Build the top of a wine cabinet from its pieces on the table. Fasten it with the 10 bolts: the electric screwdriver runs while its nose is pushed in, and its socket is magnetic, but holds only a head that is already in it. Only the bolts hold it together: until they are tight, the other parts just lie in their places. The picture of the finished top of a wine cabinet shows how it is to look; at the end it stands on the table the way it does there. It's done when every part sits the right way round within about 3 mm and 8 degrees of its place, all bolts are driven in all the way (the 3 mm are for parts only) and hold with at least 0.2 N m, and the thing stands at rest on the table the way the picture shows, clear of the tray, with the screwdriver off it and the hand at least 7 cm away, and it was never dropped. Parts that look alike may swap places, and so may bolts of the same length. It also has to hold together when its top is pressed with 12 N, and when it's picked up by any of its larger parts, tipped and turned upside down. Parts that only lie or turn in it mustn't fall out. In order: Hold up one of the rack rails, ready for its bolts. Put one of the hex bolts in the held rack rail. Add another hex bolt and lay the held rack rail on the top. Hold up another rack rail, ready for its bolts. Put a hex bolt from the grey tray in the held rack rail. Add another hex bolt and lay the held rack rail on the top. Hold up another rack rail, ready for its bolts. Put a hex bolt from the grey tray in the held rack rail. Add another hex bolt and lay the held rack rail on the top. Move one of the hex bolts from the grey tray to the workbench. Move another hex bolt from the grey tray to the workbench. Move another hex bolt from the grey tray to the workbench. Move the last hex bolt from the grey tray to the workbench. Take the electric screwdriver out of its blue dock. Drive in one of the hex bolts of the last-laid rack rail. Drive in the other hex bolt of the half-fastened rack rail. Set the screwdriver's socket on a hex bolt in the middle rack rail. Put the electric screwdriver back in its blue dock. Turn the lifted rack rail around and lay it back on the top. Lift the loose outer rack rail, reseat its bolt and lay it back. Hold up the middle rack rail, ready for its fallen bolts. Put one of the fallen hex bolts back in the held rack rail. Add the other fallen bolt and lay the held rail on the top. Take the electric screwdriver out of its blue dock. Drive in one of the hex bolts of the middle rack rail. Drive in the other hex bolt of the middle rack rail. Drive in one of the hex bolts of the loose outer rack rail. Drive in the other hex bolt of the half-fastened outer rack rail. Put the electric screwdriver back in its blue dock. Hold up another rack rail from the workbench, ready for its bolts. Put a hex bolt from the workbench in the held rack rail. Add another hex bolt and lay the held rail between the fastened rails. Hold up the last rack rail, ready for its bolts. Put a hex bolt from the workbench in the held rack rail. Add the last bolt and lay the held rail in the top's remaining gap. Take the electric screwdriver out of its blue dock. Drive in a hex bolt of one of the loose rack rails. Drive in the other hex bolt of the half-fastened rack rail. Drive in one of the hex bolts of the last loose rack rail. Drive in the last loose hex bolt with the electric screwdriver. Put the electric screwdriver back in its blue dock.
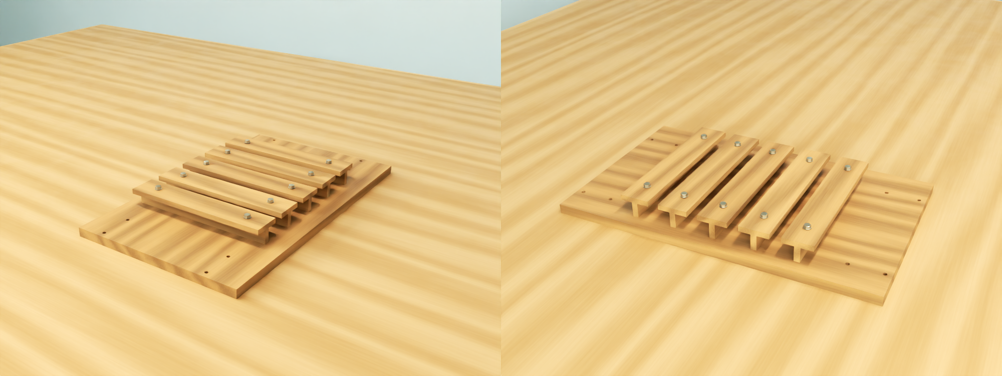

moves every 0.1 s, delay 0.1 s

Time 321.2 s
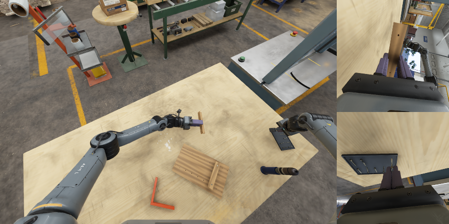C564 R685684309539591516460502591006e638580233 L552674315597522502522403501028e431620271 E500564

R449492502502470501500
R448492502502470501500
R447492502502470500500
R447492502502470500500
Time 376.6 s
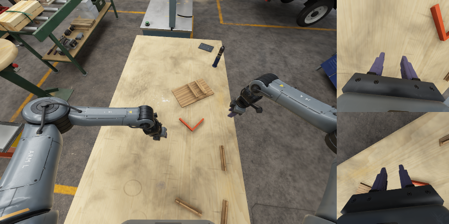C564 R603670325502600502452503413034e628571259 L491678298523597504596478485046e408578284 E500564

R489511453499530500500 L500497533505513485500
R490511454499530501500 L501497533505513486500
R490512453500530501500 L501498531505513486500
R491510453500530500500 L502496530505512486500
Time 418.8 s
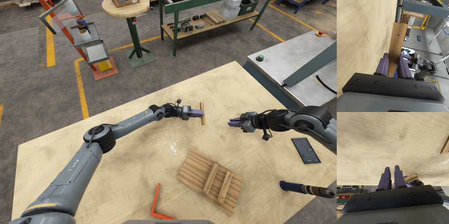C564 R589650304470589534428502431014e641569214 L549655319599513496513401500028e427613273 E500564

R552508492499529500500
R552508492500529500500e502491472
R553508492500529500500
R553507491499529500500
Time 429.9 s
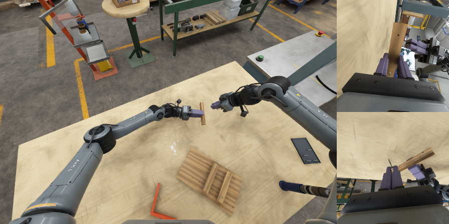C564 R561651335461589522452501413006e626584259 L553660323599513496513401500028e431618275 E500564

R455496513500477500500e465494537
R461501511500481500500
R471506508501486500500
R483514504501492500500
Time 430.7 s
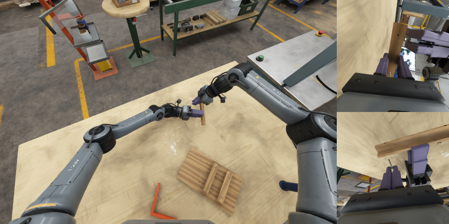C564 R538657341455589507488501401006e609585274 L553660323599513496513401500028e431618276 E500564

hold
hold
hold
hold
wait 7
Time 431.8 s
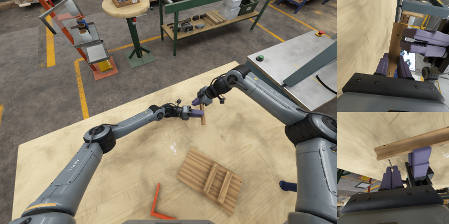C564 R538658341455589507487501401006e609585274 L553660323599513496513401500028e431618276 E500564

hold
R501501500
R502503499
R504504499
R504502499
R504501500
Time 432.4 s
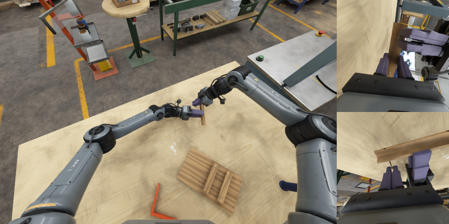C564 R540659341455589507487501401006e610586274 L553660323599513496513401500028e431618276 E500564

R503501500
R502501500
R502500500
R503500500
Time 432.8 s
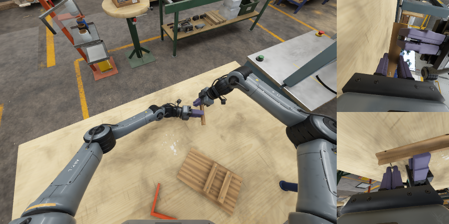C564 R541659341455589507487501401006e610586273 L553660323599513496513401500028e431618275 E500564

R503500500
R503500500
hold
R502501500
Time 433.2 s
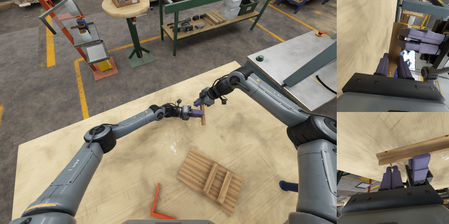C564 R541659341455589507488501401006e611586273 L553660322599513495513401500028e432617276 E500564

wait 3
R501500500
R499500500
hold
R500499500
hold
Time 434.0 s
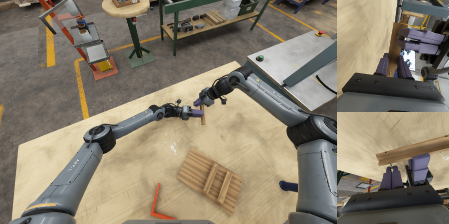C564 R541659341455589507487501401006e611586273 L553660323599513496513401500028e431618276 E500564

R501500500
R502500500
hold
hold
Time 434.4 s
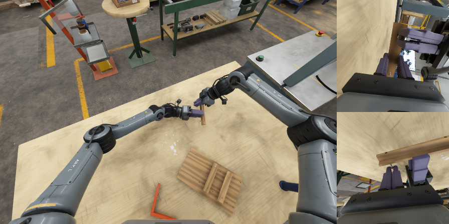C564 R542659341455589507487501401006e611586273 L553660323599513496513401500028e431618276 E500564

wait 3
R501500500
R502500500
R504501500
R506501500
R506501500
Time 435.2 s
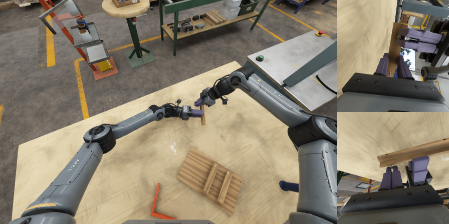C564 R543660341455589507487501401006e611586272 L553660323599513496513401500028e431618276 E500564

R505501500
R504501500
R503500500
R502500500
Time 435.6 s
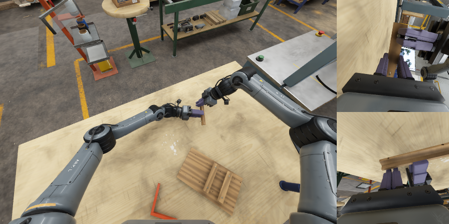C564 R545660341455589507487501401006e612586272 L553660323599513496513401500028e431618275 E500564

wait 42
R500500500500500500515
R500500500500500500508
hold
hold
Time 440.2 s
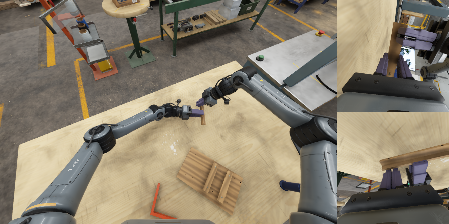C564 R545660341455589507487501401014e612586272 L553660323599513496513401500028e431618276 E500564

hold
hold
hold
R500498500
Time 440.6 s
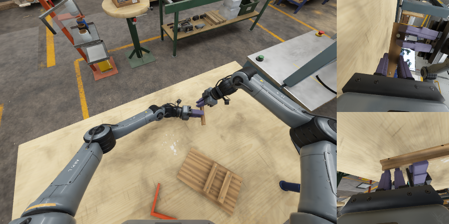C564 R545660341455589507487501401014e612586272 L553660323599513496513401500028e431618276 E500564

R500494500
R501488500
R501484500501499499500
R502480500501496498500
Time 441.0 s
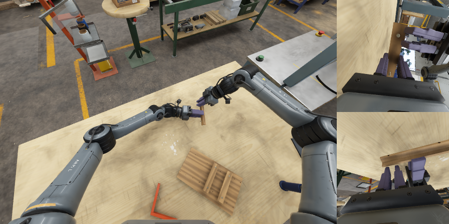C564 R546655340456589507488502401014e613584272 L553660323599513496513401500028e431618276 E500564

R501481501501493497500e496483506 L497500498500500502500
R501486503502488496500e491478510 L492501494500500506500
R501492505503484494500e486476512 L484502489501500511500
R501498505504482493500e482476513 L475502482501501517500e467479506
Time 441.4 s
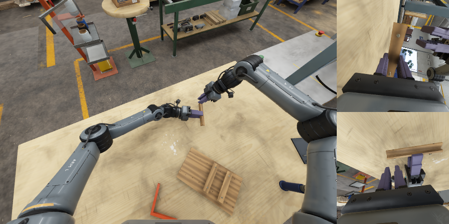C564 R546649342461592503506506400014e609575276 L549661320597522497522402499028e425615276 E500564

R501501504504480492500 L466503475501501523500
R501500505504479492500e478477513 L461503473502501527500
R502501505504480491500 L457505471501502530500
R503500506505480491500 L457503471501502530500
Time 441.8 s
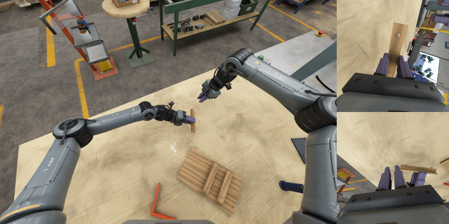C564 R547650343472596498537509407014e600566281 L532662308582558496557418497028e410601279 E500564

R503501505504480492500 L456503471502501530500
R502500505504480492500e480484507 L455503470502501530500
R503501505504480491500 L454501470501501530500
R503500506504480492500e481486505 L453501470501501531500
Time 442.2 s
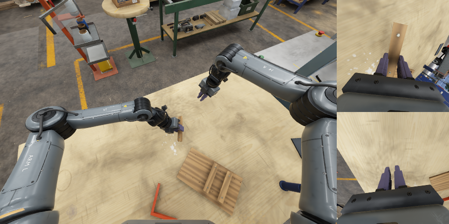C564 R548650345485599498565508424014e592560284 L512663295549587498587451494028e407586283 E500564

R503500506504480492500 L455500472501501530500e522466513
R502500506504482492500 L458499475501501528500
R501500505504485494500 L464498479501501524500e528469510
R501500503503489496500 L474499484501501518500e525469507
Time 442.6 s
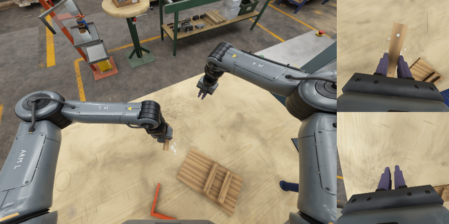C564 R545645345496600501583504445014e581551282 L490657281511599500599489492028e412568285 E500564

R501500502501493497500 L484499490500500511500e519477504
L492500495500500505500
hold
hold
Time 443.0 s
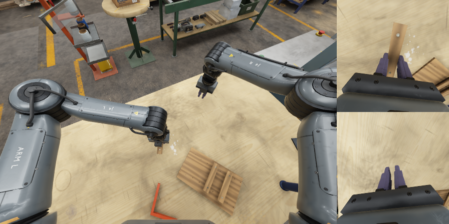C564 R546645345499600502587502450014e580550283 L485657279501600501600499492028e417562286 E500564

hold
B499499498
B495497488
B490494473
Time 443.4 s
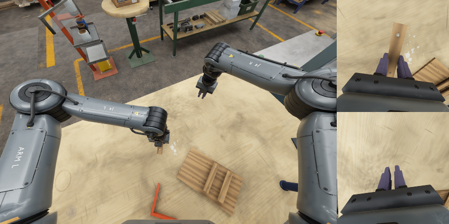C564 R547645344499600502586502449014e581550281 L486657279501600501600499490028e419562286 E500564

L503500498 B484491459
B478488447
B474486438
B472484432
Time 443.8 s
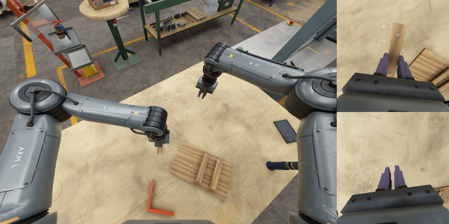C564 R558647340499600502584502445014e589552276 L494659277501600501599499486028e426564288 E500564

B472484431
B473485433
B476487439
B480489449
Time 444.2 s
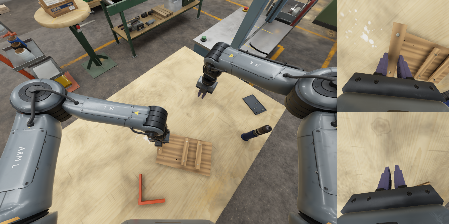C564 R563649340499600502584502446014e593554276 L499661277501600501599499487028e431566287 E500564

B484491461
B490494475
B496498490
hold
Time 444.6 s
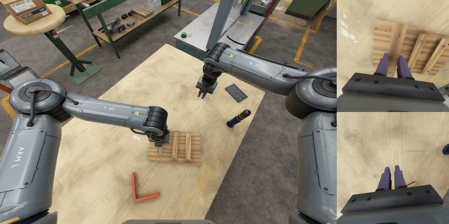C564 R552650344499600502586502449014e585555281 L491662278501600501600499490028e422567287 E500564

hold
hold
hold
hold
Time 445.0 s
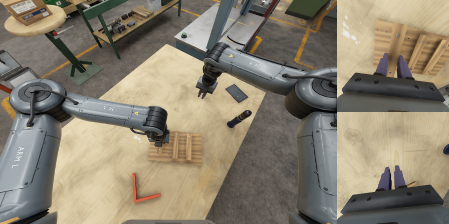C564 R551650344499600502586502449014e585555282 L490662279501600501600499491028e422567286 E500564

hold
hold
hold
hold
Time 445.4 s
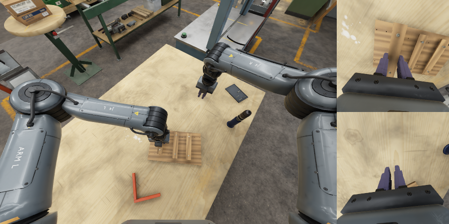C564 R551650344499600502586502449014e585555282 L490662279501600501600499491028e422567286 E500564

hold
L501500499
L502501496e505495501
Re500500500 L502505495e507494501
L502510495e508497501
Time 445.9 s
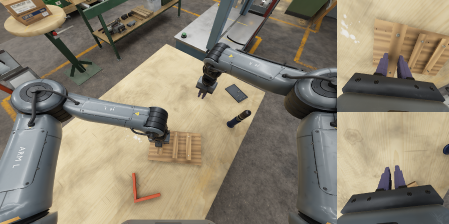C564 R551650345499600502586502449014e585555282 L491663278501600501600499491028e424565287 E500564

L501513494499501501500
L502513497
L501514499
L500509500
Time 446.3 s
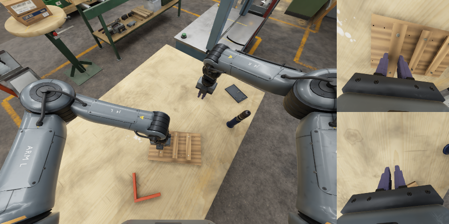C564 R551646348499600502587502450014e586551285 L492665279500600500600500491028e427564289 E500564

L500505500
L500502500
hold
hold
